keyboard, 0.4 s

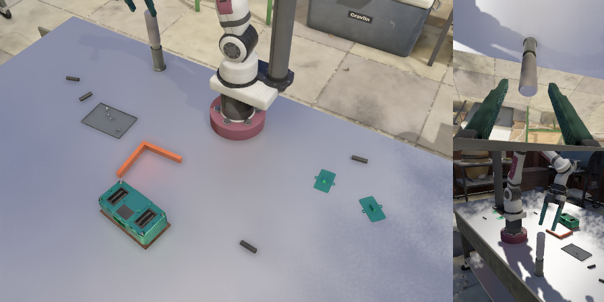R -259 691 1125, 14 94 31, -92 0 40, 62. Camera 936, -1 77 64, 100 1 0

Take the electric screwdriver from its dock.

> d2 f10 w4
